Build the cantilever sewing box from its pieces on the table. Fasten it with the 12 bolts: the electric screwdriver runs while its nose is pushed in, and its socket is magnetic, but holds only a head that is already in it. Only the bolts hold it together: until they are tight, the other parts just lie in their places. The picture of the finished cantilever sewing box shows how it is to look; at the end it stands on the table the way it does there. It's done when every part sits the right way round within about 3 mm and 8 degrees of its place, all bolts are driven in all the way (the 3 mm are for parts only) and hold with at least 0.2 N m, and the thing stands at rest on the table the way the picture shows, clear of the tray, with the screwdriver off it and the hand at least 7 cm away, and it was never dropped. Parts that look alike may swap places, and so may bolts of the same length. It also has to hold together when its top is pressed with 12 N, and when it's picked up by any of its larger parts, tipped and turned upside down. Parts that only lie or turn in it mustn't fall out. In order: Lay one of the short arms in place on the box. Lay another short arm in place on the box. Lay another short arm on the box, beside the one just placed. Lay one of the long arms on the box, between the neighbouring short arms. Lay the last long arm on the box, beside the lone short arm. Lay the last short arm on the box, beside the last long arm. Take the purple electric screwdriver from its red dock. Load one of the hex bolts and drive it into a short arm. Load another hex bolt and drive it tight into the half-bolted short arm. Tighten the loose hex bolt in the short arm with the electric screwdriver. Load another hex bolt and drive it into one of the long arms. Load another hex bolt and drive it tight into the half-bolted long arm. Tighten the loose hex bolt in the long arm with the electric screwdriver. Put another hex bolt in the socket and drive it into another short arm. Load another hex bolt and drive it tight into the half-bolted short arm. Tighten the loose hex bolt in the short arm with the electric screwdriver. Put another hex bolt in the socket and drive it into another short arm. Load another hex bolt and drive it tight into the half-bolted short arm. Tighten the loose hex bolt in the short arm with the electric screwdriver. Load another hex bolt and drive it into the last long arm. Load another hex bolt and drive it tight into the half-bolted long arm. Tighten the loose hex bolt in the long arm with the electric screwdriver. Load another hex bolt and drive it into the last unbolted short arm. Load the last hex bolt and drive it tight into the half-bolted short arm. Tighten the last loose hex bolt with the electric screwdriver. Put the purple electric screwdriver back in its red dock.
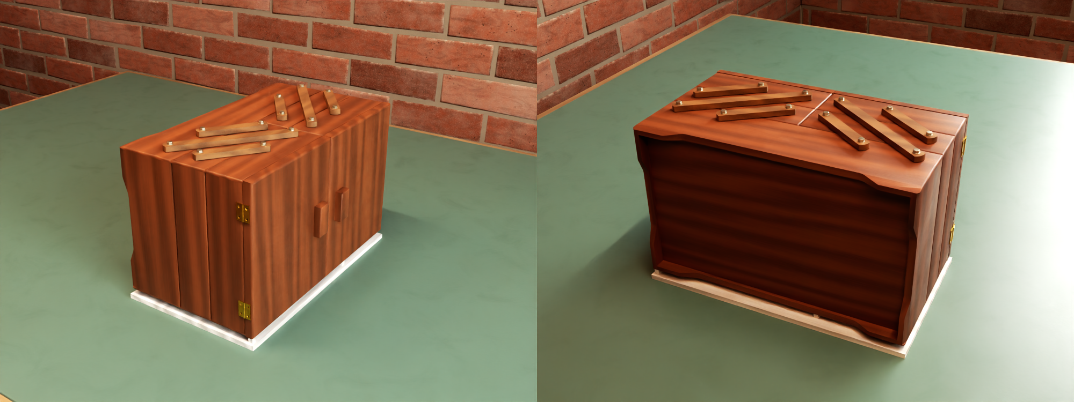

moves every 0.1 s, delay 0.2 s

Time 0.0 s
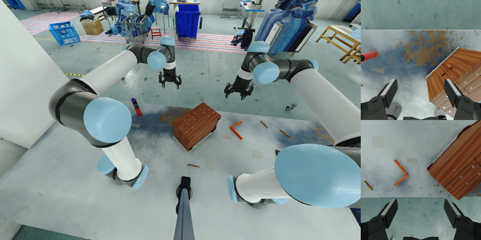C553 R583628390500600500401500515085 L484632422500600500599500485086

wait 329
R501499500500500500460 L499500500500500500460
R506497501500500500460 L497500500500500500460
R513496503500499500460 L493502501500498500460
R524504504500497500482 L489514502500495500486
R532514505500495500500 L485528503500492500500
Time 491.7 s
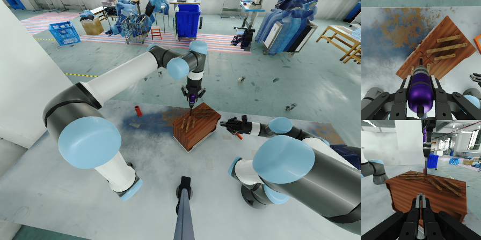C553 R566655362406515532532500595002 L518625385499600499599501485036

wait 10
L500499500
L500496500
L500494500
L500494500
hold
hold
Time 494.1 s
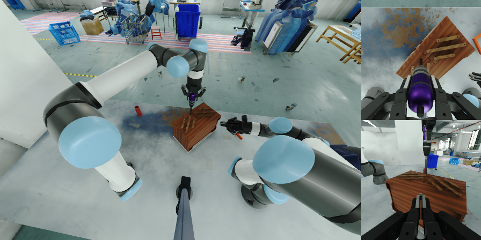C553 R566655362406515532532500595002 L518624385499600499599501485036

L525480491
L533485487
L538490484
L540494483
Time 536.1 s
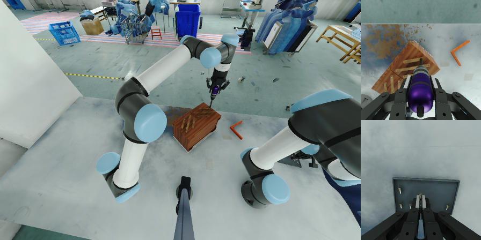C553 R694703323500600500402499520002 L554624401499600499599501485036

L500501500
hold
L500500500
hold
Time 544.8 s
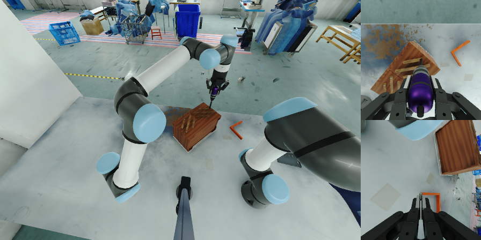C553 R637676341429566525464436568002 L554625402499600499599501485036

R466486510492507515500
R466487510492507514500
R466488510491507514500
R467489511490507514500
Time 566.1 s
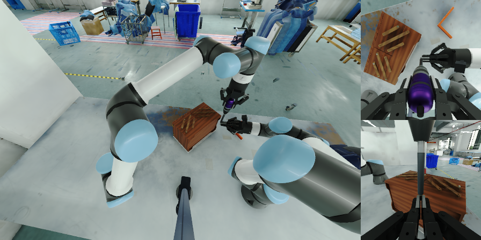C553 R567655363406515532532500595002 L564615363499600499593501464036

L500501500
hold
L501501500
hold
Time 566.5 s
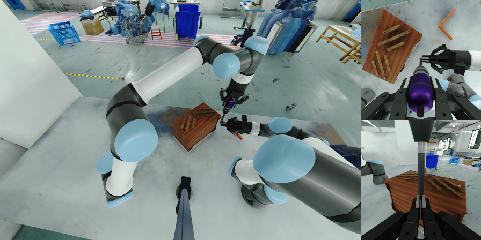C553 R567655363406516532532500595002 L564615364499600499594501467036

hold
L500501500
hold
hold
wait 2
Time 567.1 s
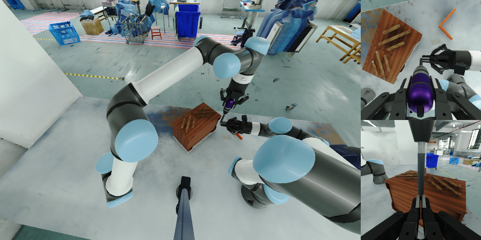C553 R567655363406516532532500595002 L564615364498600499594501467036

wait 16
L500499500
L500497500
L500497500500504500500
L500498500500508500500
L500499500500510500500
L500499500500510500500
hold
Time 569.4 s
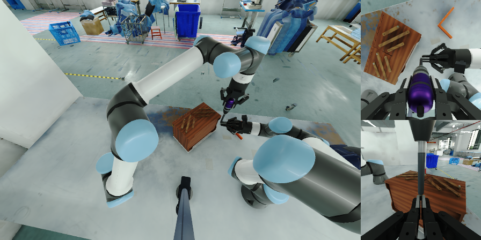C553 R567655363406515532532500595002 L564615364498600499592501462036

L501500500500502500500
L501501499
L500501499
L500501499500500499500
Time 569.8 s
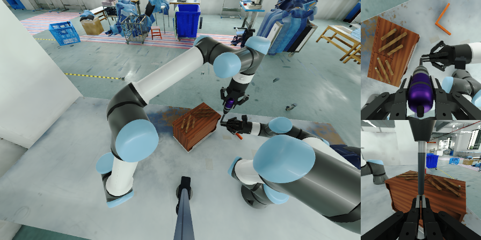C553 R567655363406515532532500595002 L564615364498600499588501453036

L500501500
hold
hold
hold
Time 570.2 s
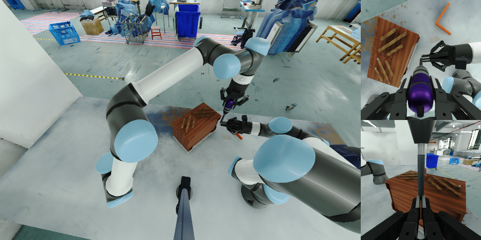C553 R567655363406516532532500595002 L564616363498600500588501453036

hold
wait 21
R499500500500500500514
R499500500500500500506
hold
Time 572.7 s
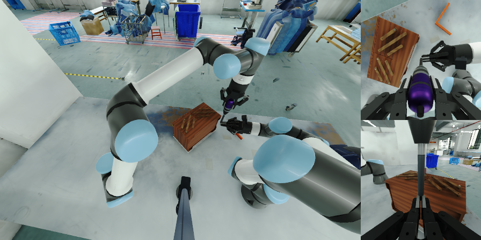C553 R567655363406516532532500595002 L564616364498600499588501453036

hold
hold
hold
hold
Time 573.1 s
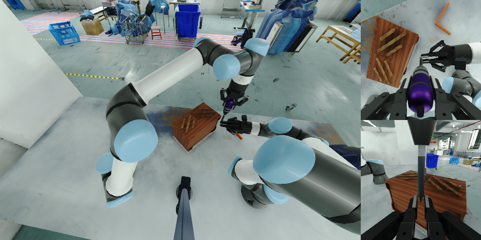C553 R566655363406516532532500595012 L565616363499600499588501453036

hold
hold
hold
R505499499 L497497501500499500500
R513498497 L492493504500498500500
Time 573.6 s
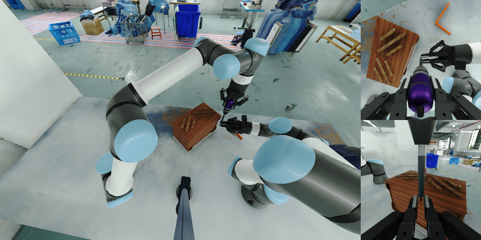C553 R566655363406516532532500595012 L564616364499600499588501453036

R521498494502499499503 L486493511500496500500
R527500491505498496503 L480497521500494500500
R531503490509497493494 L476500529500492500500
R533506488511496491500 L476500533500492500500
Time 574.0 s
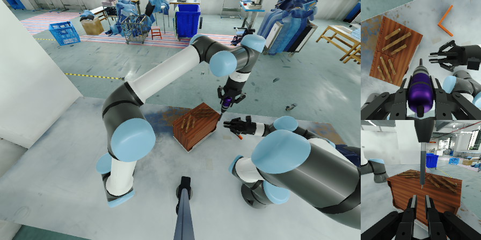C553 R573655361407516532532498595015 L560614367499600499590501457036

R535509487512495489500 L476501536500492500500
R536511487513495489500 L476502538500492501500
R536511488512494489500 L477502537501492501500
R537511490512494488500 L478503535501492500500
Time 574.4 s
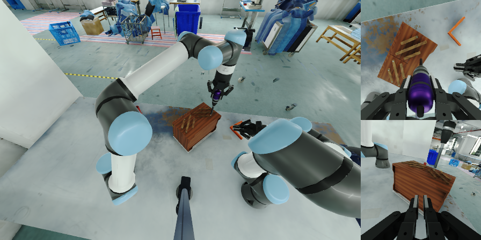C553 R588657355408524531526478594009 L550615382499600499595500469036

R537511491512494487500 L480503531501492500500
R536512490511494487500 L483503525500491500500
R535513490511494487500 L487503517500493501500
R535514492511494487500 L492504511
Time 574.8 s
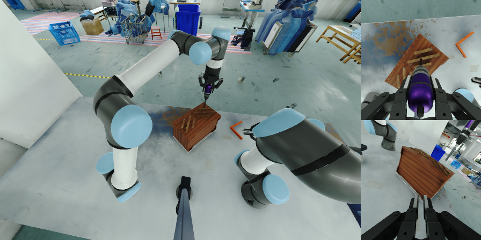C553 R604662351411534530513457589009 L540617396499600499598501481036

R537514492510493487500 L495503506
R537514490510493487500
R537513489509493487500 L500499500
R537514490509493486500
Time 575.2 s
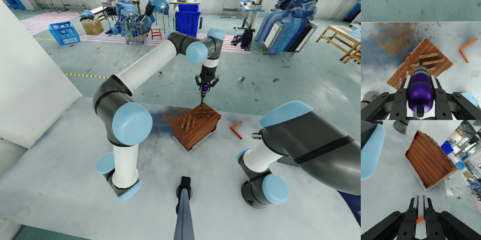C553 R619668347416545528497442582009 L537618401499600499599501485036

R537515491509493485500
R536514490508493485500
R536513490507492485500
R537513491507492485500
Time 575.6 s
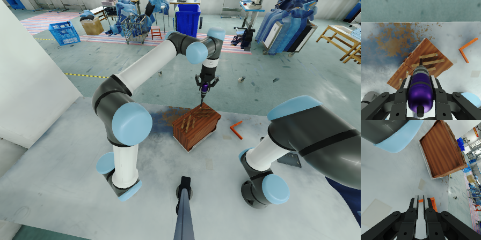C553 R635674342423558528477434572009 L537618401499600499599501485036

R537513491507492485500
R537513489506492485500
R538513487505492485500
R539513487504491484500
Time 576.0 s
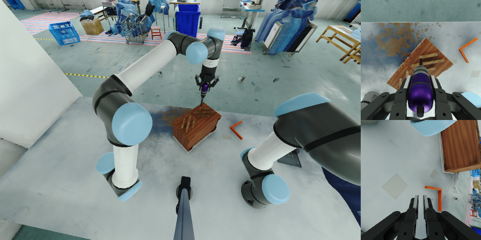C553 R651679338433570527455434561009 L537618401499600499599501485036

R539513489504491484500
R537514490503491485500
R537514489502491484500
R536513489501491484500
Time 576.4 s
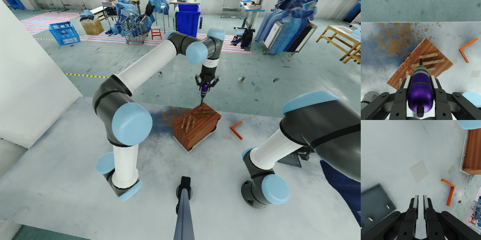C553 R667685333446581524435442549009 L537618401499600499599501485036

R535512490500491484500
R537512490500491484500
R537512490499491484500
R535512491497491484500
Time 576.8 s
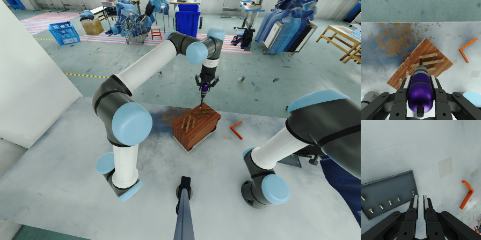C553 R683691328462591519418458538009 L537618401499600499599501485036

R532512493496490485500
R528511494496490485500
R524510494495491485500
R520510494493491485500
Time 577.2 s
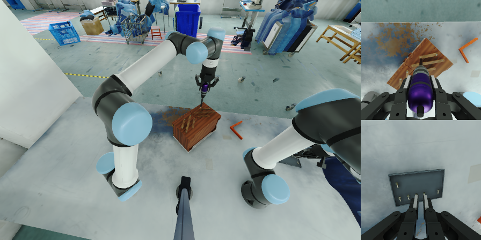C553 R696695324478597513407475528009 L537618401499600499599501485036

R514510495493492488500
R510509497495495492500
R505507498498498495500
hold
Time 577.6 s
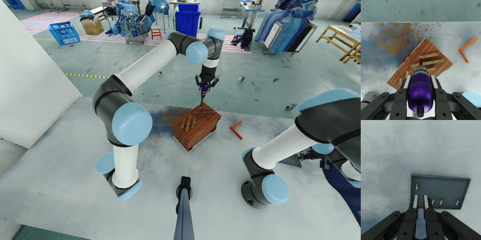C553 R705700322496600502401496516009 L537618401498600499599501485036

hold
hold
hold
hold
hold
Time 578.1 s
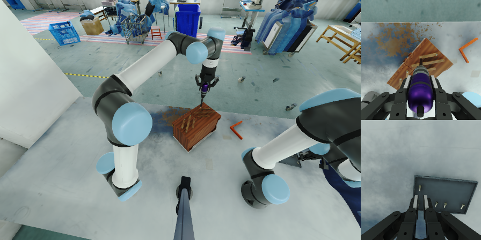C553 R705702321500600501401500515009 L537618401498600499599501485036

hold
hold
hold
hold
hold
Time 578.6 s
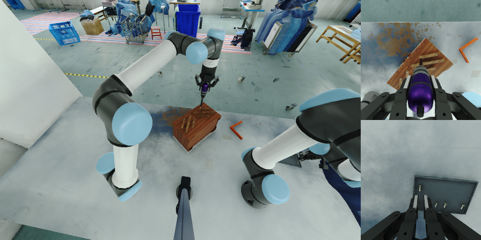C553 R705702321500600501401500515009 L537618401498600499599501485036

hold
hold
hold
hold
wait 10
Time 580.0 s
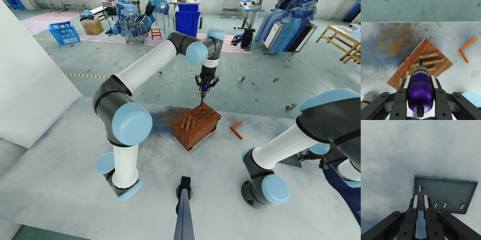C553 R705702321500600501401500515009 L537618401498600499599501485036

hold
hold
hold
hold
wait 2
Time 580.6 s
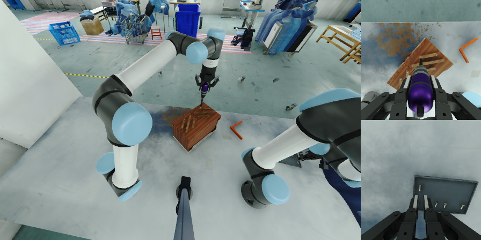C553 R705702321500600501401500515009 L537618401498600499599501485036

hold
hold
hold
hold
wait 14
